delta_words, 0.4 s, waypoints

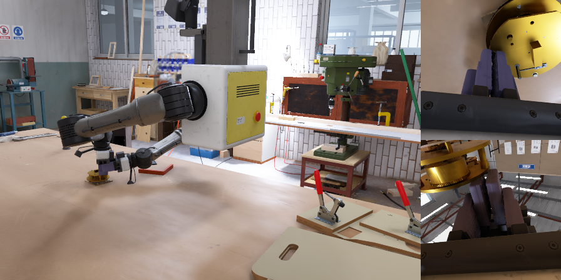R -459 475 1552, -95 14 -29, 30 0 -95, 30. L -466 500 1550, -1 100 0, -30 0 95, 4. Base. Camera 557, 0 22 98, 100 -1 0

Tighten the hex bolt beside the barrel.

R right 1 tipaway 0 close 30 L down 17 tipright 1 close 4
